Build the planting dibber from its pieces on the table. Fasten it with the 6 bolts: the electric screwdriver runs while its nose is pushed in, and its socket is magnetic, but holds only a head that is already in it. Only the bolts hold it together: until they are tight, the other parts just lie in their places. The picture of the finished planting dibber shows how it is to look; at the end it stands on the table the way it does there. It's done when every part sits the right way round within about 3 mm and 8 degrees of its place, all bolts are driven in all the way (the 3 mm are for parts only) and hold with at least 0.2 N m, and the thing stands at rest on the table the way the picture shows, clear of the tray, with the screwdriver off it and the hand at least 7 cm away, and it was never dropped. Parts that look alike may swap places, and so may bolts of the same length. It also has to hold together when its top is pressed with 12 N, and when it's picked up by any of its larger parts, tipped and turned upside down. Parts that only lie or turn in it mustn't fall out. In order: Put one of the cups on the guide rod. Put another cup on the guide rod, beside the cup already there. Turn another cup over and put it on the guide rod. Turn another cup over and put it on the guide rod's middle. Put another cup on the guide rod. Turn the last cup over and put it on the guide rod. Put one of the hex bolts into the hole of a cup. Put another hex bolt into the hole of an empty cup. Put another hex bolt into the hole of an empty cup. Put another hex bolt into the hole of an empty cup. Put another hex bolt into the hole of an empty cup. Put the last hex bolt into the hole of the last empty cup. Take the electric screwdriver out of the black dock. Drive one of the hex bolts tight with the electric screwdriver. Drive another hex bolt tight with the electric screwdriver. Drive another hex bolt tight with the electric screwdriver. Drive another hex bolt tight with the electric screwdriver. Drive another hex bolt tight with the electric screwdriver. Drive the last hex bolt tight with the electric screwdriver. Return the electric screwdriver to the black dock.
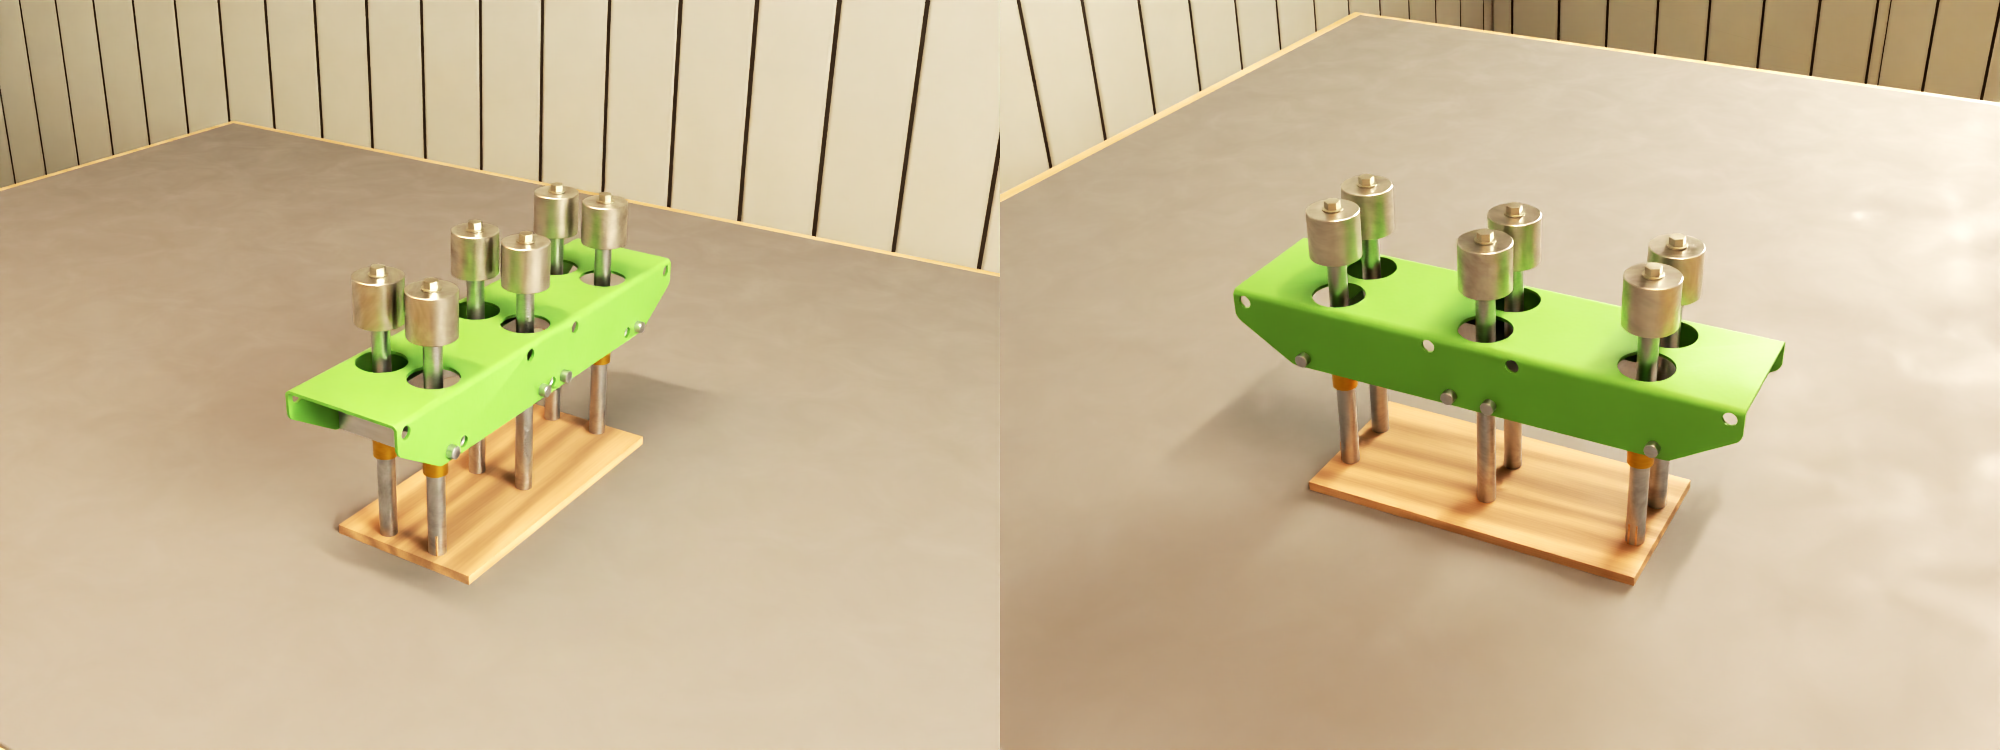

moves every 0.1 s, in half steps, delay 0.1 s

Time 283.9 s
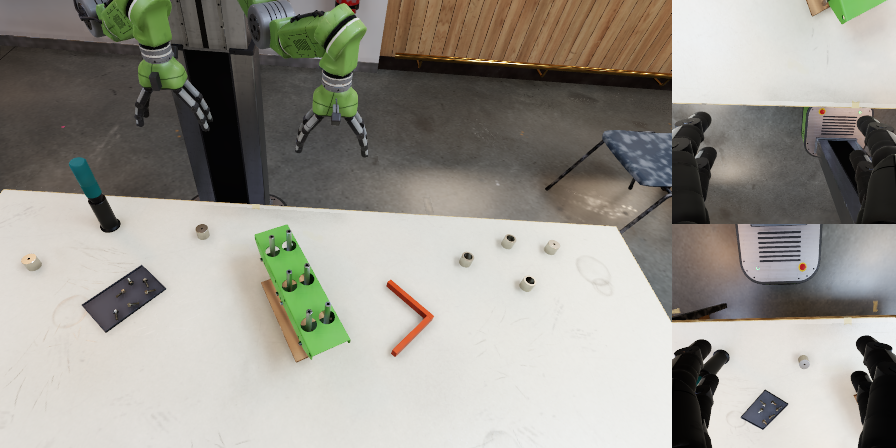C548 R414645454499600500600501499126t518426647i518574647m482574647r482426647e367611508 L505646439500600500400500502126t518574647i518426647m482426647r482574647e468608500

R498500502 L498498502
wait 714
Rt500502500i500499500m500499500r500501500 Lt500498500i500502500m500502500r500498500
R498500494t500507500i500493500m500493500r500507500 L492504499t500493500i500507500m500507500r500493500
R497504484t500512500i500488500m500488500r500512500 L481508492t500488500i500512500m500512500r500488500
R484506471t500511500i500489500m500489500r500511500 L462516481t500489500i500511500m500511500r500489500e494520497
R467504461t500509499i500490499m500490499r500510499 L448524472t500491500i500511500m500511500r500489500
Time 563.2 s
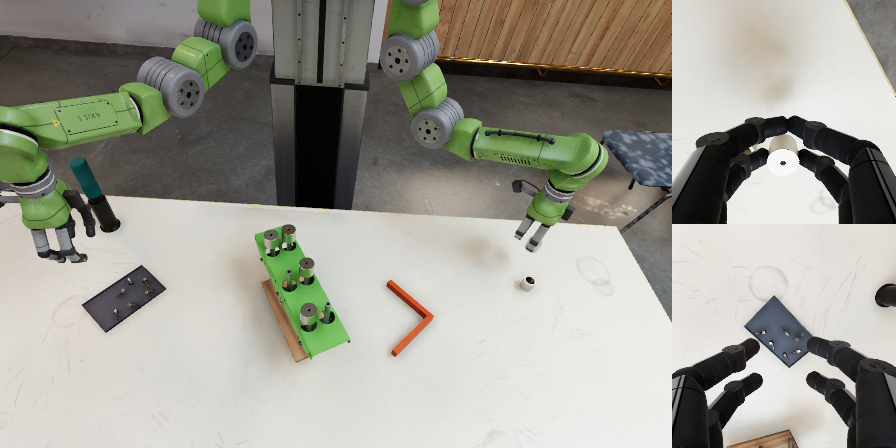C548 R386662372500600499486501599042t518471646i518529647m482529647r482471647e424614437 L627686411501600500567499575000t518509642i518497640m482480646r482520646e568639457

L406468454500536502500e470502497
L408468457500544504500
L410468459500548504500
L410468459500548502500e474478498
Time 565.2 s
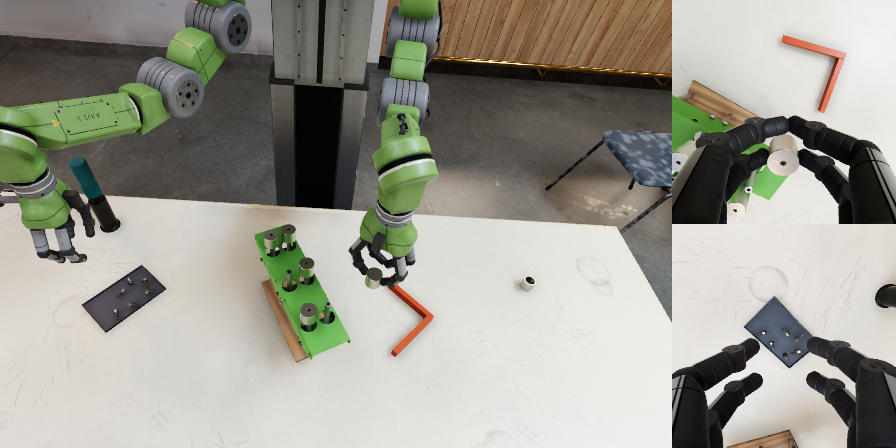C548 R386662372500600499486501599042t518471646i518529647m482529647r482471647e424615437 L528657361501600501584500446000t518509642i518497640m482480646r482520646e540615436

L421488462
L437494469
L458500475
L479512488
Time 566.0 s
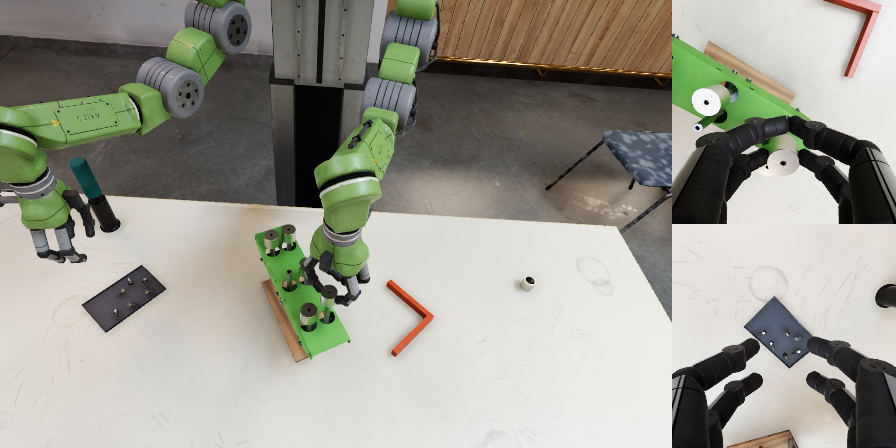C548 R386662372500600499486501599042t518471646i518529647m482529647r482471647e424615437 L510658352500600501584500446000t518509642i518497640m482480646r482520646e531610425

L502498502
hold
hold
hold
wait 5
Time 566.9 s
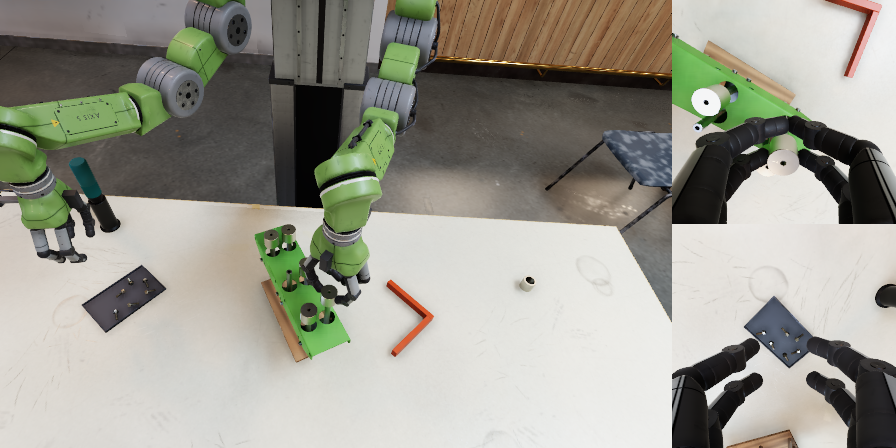C548 R386662372500600499486501599042t518471646i518529647m482529647r482471647e424615437 L510658352500600501584500446000t518509642i518497640m482480646r482520646e531610425

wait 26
L502504502
L500510502
L502520500
L502526500
L502526500
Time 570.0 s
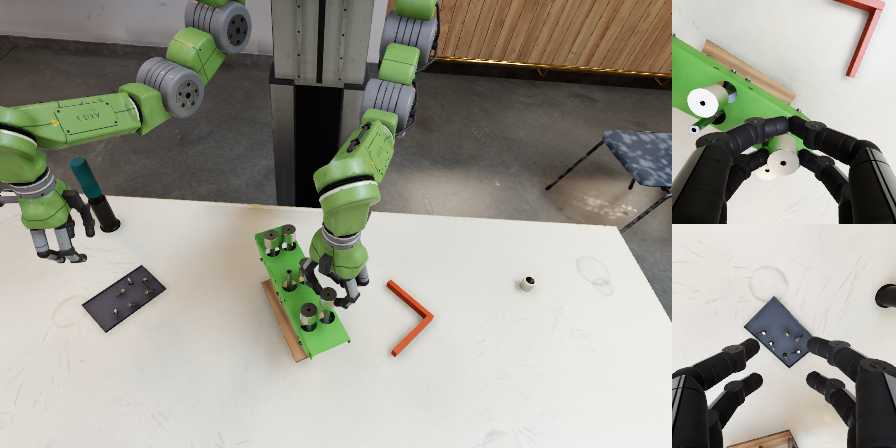C548 R386662372500600499486501599042t518471646i518529647m482529647r482471647e424615437 L510661352500600501584500446000t518509642i518497640m482480646r482520646e531611425

L502522500
L502518502
L502512502
hold
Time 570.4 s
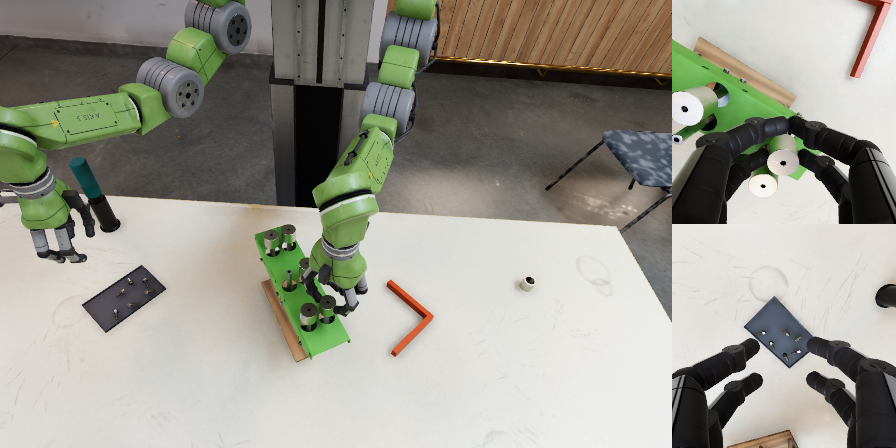C548 R386662372500600499486501599042t518471646i518529647m482529647r482471647e424615437 L510666351500600501584500446000t518509642i518497640m482480646r482520646e531613425

L502502504
hold
hold
Lm500524490
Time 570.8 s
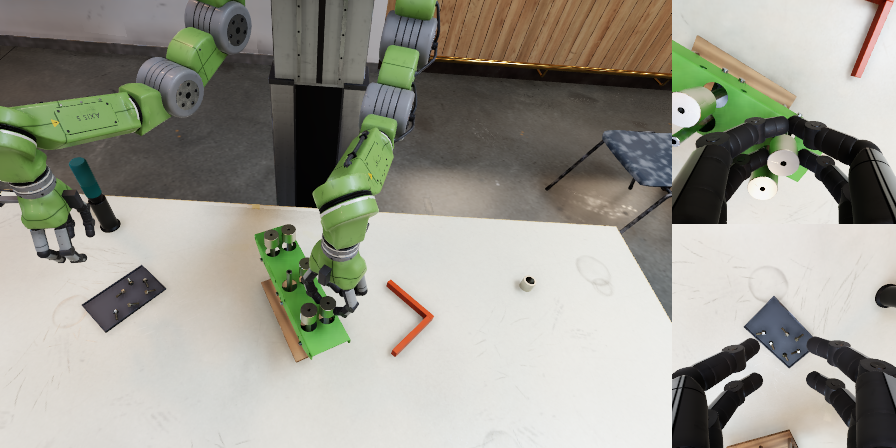C548 R386662372500600499486501599042t518471646i518529647m482529647r482471647e424615437 L510666351500600500584500446000t518509642i518497640m482480646r482520646e531613426

hold
hold
hold
hold
hold
hold
hold
hold
hold
hold
hold
hold
hold
hold
hold
hold
hold
hold
hold
hold
hold
hold
hold
hold
hold
hold
hold
hold
hold
hold
hold
hold
L502500504
L502498504
hold
L502500504
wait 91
Lt500498499i500503499m500522491r500478491
Lt500507502i500492503m500510496r500490496
Lt500516504i500479506m500496500r500504500
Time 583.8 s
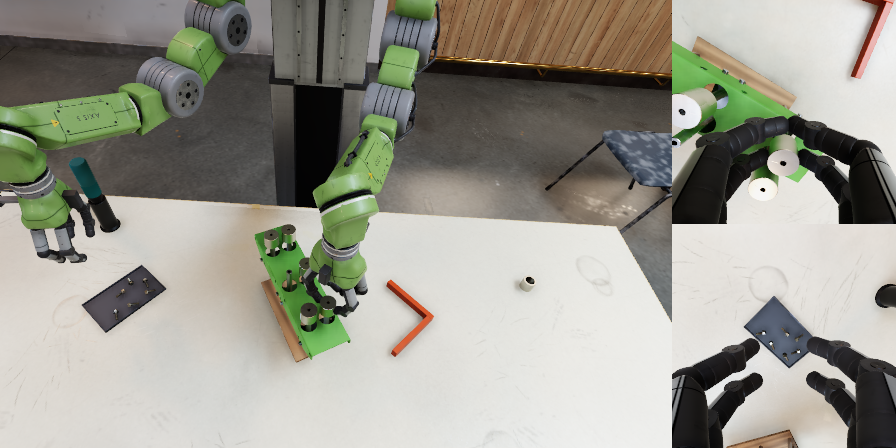C548 R386662372500600499486501599042t518471646i518529647m482529647r482471647e424615437 L510666352500600501584500446000t518509642i518497640m482480646r482520646e531614426

Lt500519505i500475507m500491501r500509501
Li500481504m500491501r500509501
Lt500506501
Lm500498500r500503500
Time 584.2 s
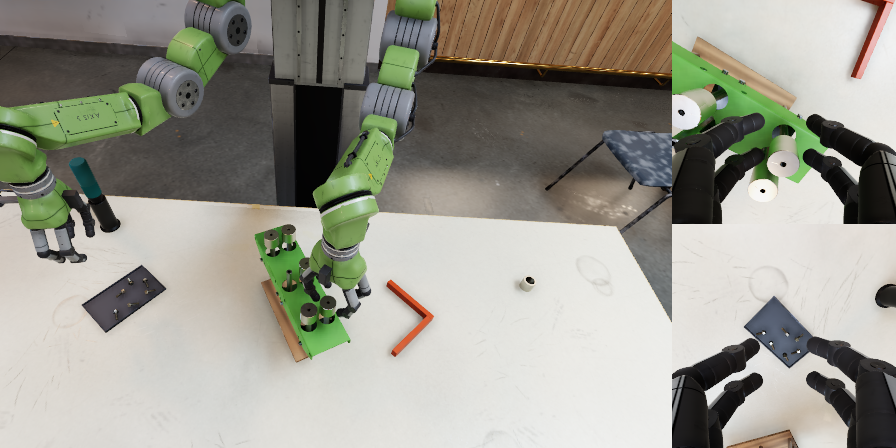C548 R386662372500600499486501599042t518471646i518529647m482529647r482471647e424615437 L510667352500600501584500446039t518528647i518473647m482472646r482528647e531614426

hold
L502492502r500499500
L504480502r500499500
L506470503
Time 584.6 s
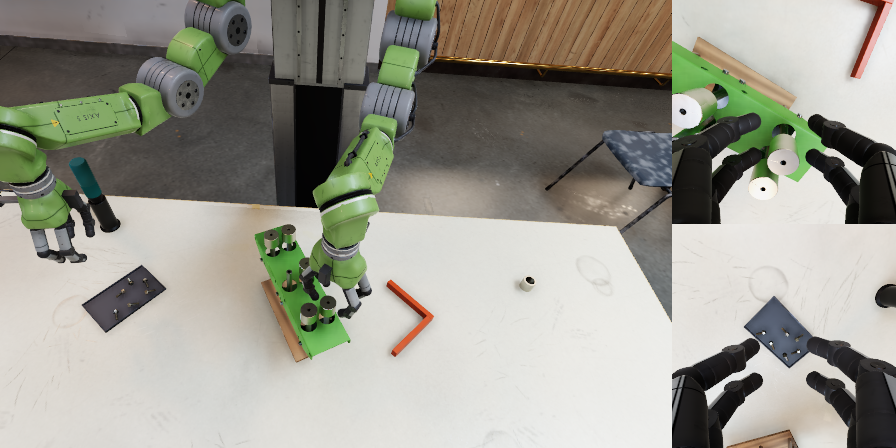C548 R386662372500600499486501599042t518471646i518529647m482529647r482471647e424615437 L510666352500600501584500446042t518529647i518471647m482471646r482529647e531613426

L506466505
L517472509
L535482513
L556494521
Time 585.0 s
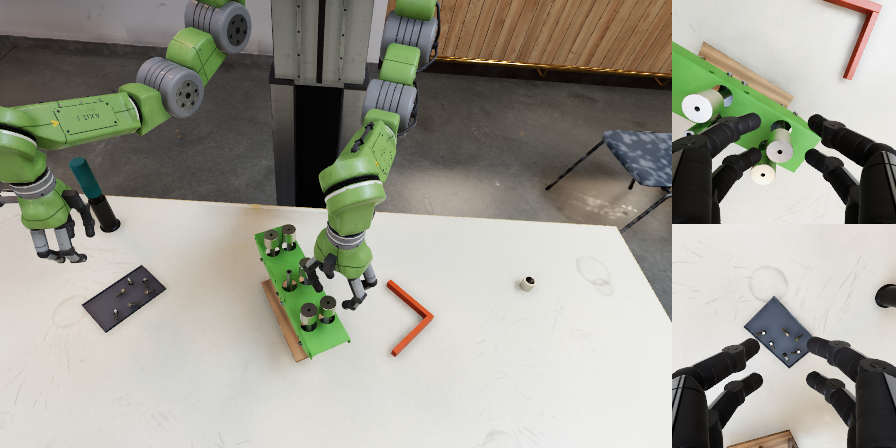C548 R386662372500600499486501599042t518471646i518529647m482529647r482471647e424615437 L512660353500600500584500446042t518529647i518471647m482471646r482529647e532612426

L575506530
L589514535
L595514536
L599516534
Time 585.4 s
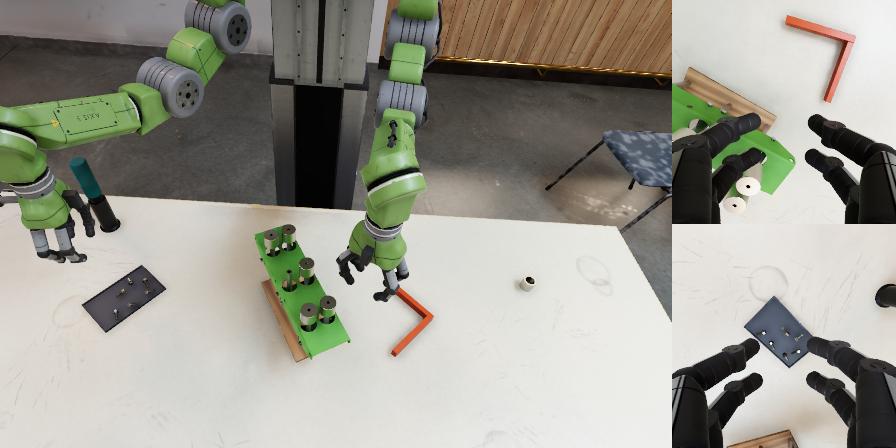C548 R386662372500600499486501599042t518471646i518529647m482529647r482471647e424615437 L528661359500600500584500446042t518529647i518471647m482471646r482529647e539615433

L603518532500498500500
L603520532
L599522536
L597526538e526526526
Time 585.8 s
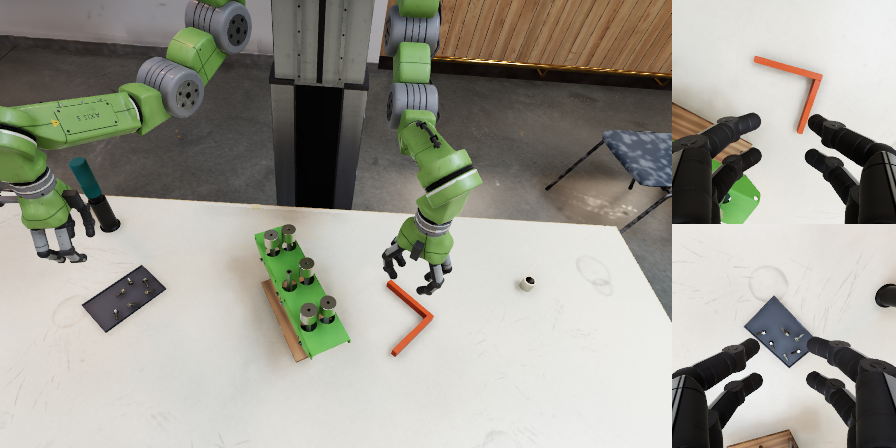C548 R386662372500600499486501599042t518471646i518529647m482529647r482471647e424615437 L550665365499600500584501446042t518529647i518471647m482471646r482529647e546619440

L597528536500498498500
L597528534
L597526530
L597528530
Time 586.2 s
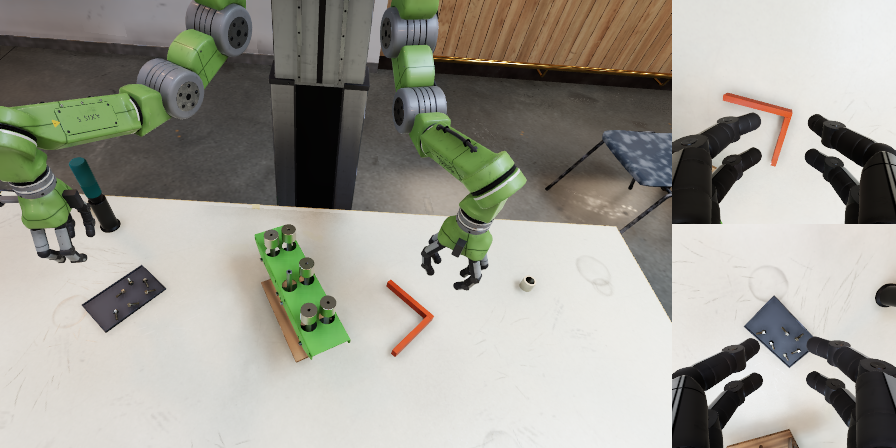C548 R386662372500600499486501599042t518471646i518529647m482529647r482471647e424615437 L571671373499600500585501447042t518529647i518471647m482471646r482529647e552624446

L595526532
L595526536500498498500
L596524540
L595522538
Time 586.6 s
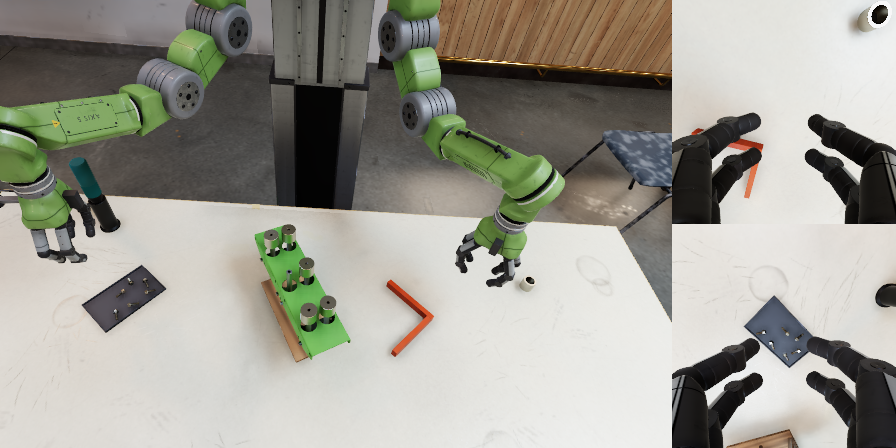C548 R386662372500600499486501599042t518471646i518529647m482529647r482471647e424615437 L591677379499600501585501448042t518529647i518471647m482471646r482529647e557627448

L595526534
L595532532
L593538530
L591540531500498496500
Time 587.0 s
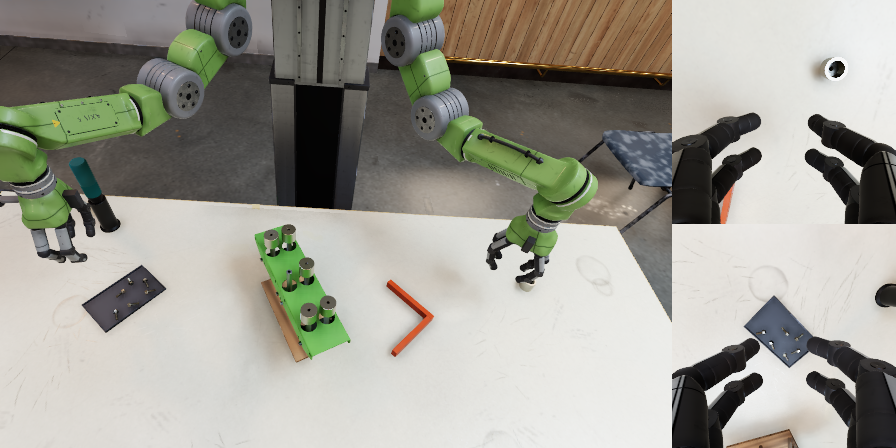C548 R386662373500600499486501599042t518471646i518529647m482529647r482471647e424615437 L612684387499600501585501448042t518529647i518471647m482471646r482529647e564627448

L587538533
L579536530
L566534525
L544530516
